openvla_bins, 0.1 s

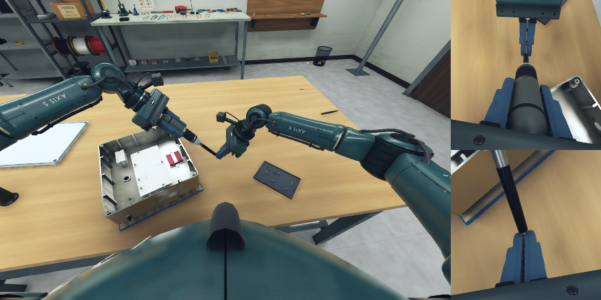R -20 17 593, -57 55 61, 0 -74 67, 1. L -141 -64 502, 65 51 57, -13 81 -57, 29. Base. Head 0 48. Camera 523, 0 -67 -74

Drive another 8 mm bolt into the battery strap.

128 128 128 128 128 128 0 128 128 128 144 140 143 36 128 128 128 128 128
